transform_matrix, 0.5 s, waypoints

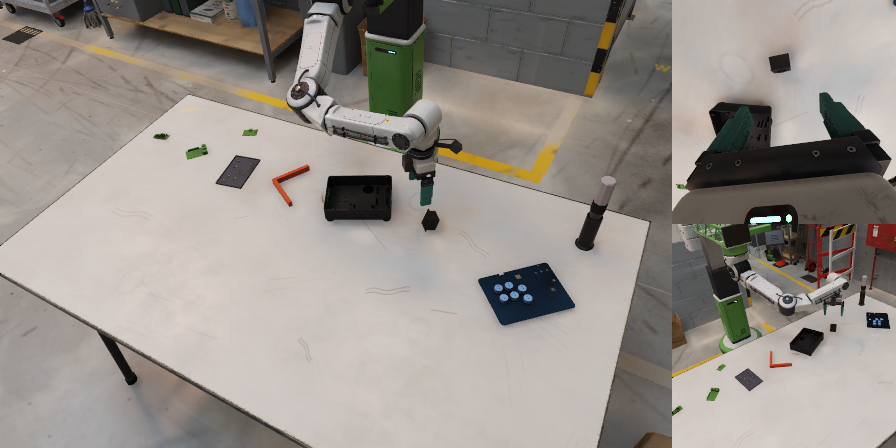R 667 431 922, 0 0 -100, 76 65 0, 94. Base. Camera 1633 825 1897, -56 -40 -73, -49 86 -9
matrix: -0.650 0.760 0.000 0.667 0.760 0.650 -0.001 0.431 0.000 -0.001 -1.000 0.922; gripper: 0.094
base: 0.000 0.000 0.000

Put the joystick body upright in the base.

matrix: -0.586 0.760 -0.283 0.667 0.678 0.650 0.342 0.432 0.444 0.008 -0.896 0.843; gripper: 0.060
